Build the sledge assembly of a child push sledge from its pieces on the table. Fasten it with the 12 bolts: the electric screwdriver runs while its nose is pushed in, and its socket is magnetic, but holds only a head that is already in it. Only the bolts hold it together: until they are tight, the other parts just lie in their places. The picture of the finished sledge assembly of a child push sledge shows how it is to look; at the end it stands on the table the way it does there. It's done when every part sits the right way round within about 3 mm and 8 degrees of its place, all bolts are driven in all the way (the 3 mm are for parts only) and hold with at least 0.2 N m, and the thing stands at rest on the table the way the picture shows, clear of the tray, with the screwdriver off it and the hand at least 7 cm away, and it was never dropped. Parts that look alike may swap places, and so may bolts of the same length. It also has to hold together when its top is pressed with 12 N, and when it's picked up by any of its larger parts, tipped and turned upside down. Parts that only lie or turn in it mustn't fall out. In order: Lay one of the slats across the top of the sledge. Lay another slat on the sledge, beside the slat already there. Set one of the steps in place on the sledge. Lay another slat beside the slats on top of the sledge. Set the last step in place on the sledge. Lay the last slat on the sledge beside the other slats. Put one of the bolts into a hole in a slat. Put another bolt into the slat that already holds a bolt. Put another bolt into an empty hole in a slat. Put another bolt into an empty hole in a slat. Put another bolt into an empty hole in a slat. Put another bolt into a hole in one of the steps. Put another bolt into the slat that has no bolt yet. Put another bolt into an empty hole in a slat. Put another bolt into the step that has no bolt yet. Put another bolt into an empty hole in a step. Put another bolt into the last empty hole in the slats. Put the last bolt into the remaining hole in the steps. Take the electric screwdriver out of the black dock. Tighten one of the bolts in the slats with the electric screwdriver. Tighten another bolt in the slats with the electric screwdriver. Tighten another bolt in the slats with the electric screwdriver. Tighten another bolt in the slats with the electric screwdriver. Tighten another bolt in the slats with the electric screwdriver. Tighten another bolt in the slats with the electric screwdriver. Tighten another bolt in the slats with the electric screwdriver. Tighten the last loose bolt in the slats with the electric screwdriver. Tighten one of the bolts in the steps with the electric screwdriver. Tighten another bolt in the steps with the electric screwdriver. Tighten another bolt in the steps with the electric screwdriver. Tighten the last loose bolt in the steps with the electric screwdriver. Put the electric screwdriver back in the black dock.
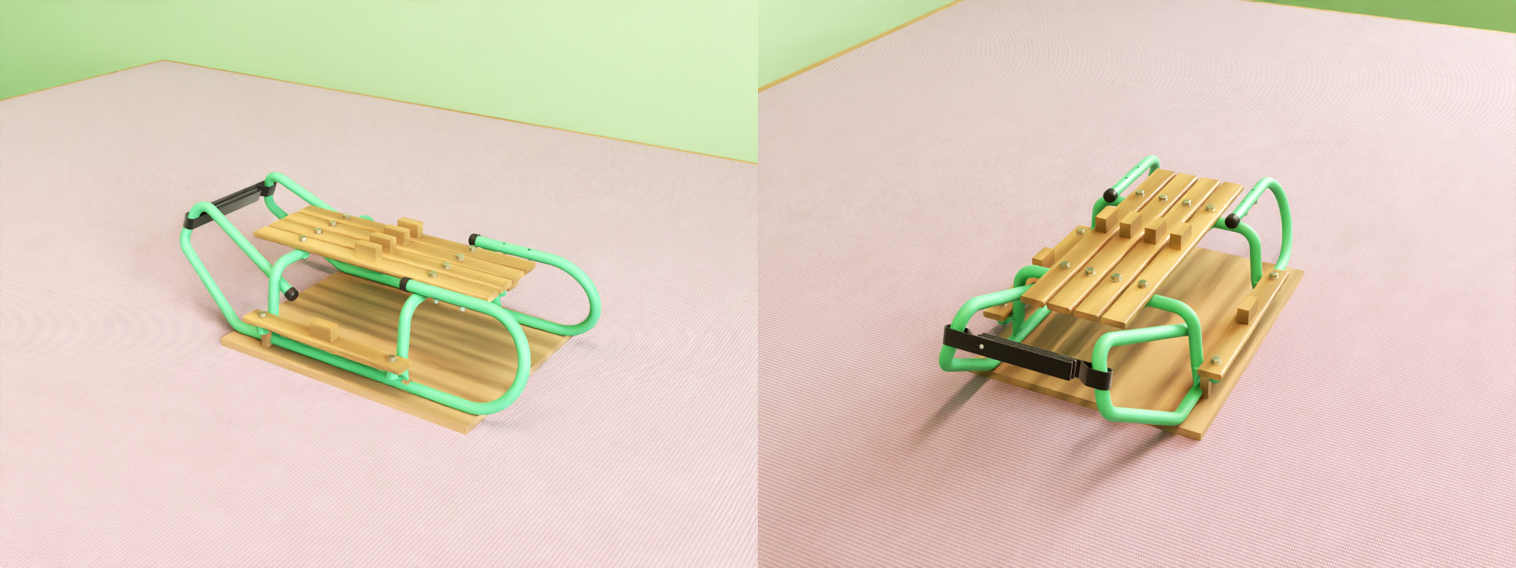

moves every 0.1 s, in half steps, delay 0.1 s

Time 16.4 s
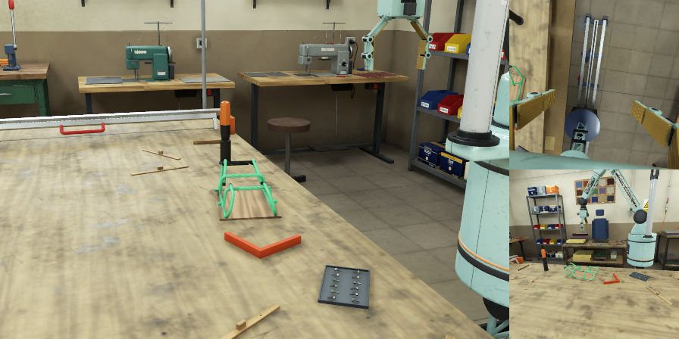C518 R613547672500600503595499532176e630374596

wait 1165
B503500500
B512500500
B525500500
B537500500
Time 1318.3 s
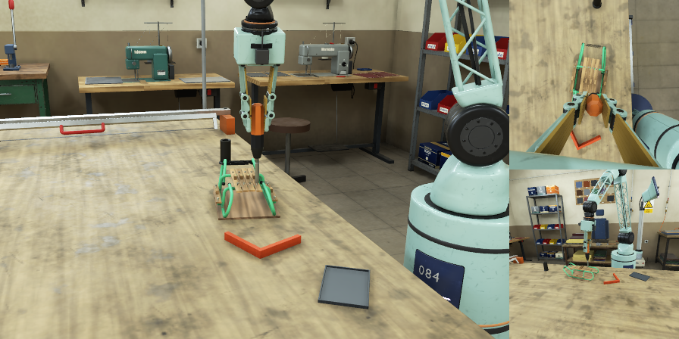C518 R503573592499598518599498516033e587411557

hold
hold
hold
hold
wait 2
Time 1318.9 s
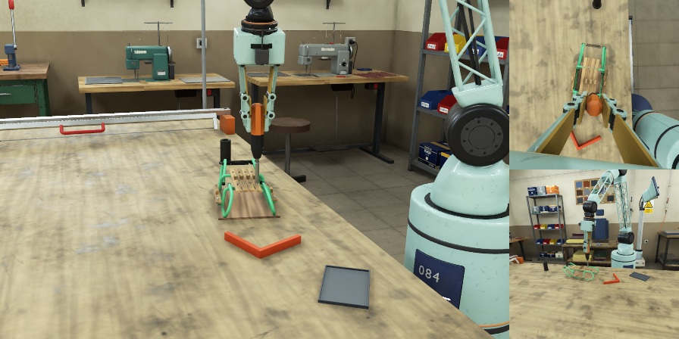C518 R503573592499598518599498516033e587411557

hold
hold
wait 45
R499498499
R497500497
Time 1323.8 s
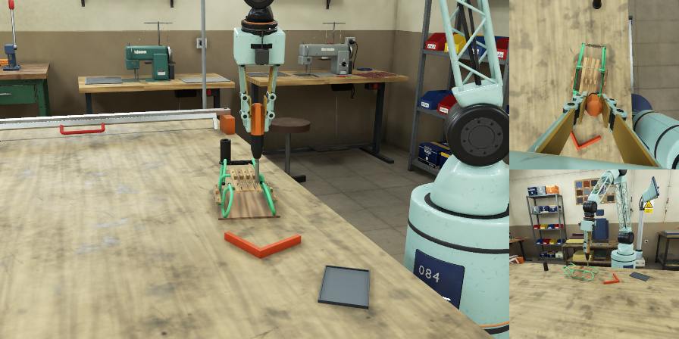C518 R503573592499598518599498516033e587411557

hold
R500500500
R503500500
R503500503
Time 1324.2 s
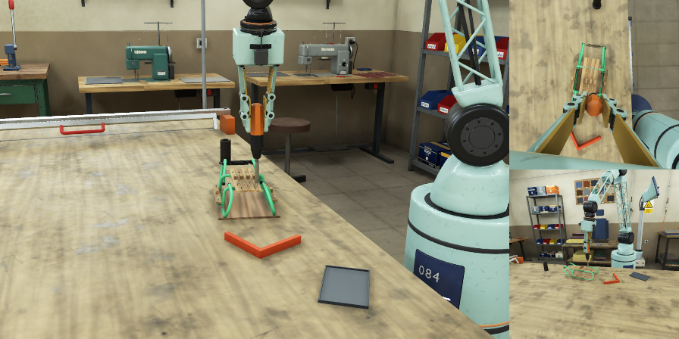C518 R503573592499598519599498516033e587411556

hold
R500500503
R499500501
R497500500
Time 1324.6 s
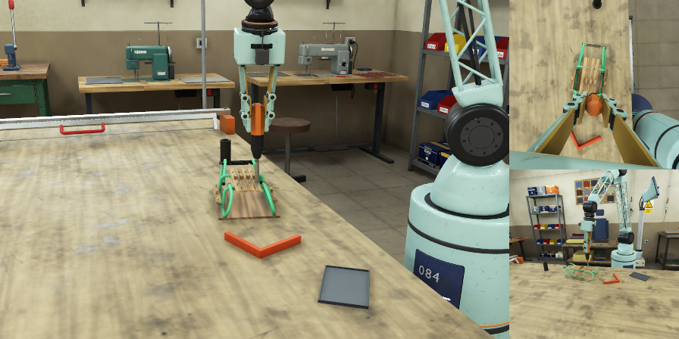C518 R503573592499598518599498516033e587411557

hold
hold
R500500500
hold
hold
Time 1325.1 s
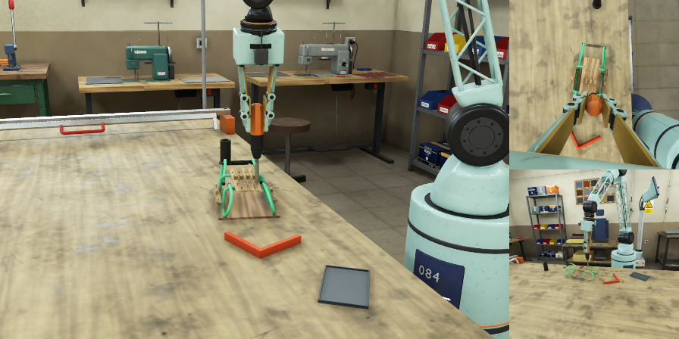C518 R502573592500598519599497516033e587411557

hold
hold
hold
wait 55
R500502500
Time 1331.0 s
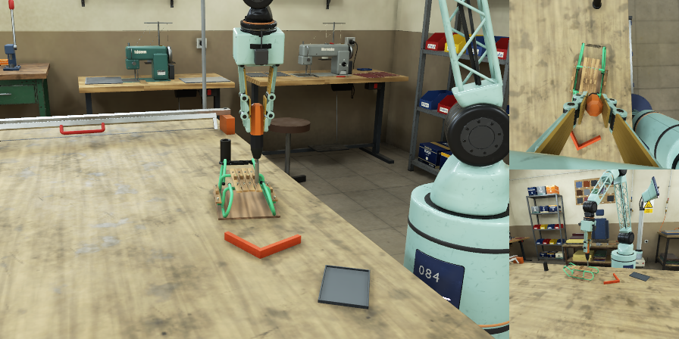C518 R502573592500598519599497516033e587411557

R500504500
R500506500
R500506500
R500506500
